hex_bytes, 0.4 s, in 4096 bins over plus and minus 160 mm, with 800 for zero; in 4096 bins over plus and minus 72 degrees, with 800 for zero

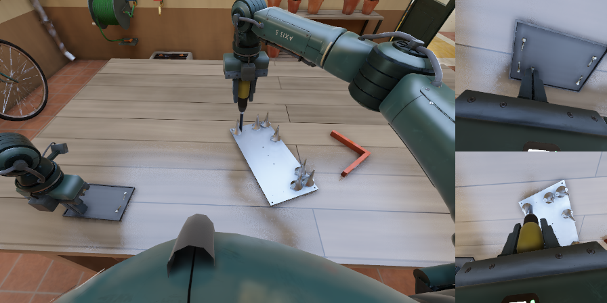R 46 334 510, 0 100 1, 99 0 13, 35. L -372 469 224, 0 100 0, 100 0 -8, 2. Base. Camera 484, 0 75 66, 100 0 0

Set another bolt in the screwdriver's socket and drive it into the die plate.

7FE80360A800800800FE087297D6C176482C919FFF800800800
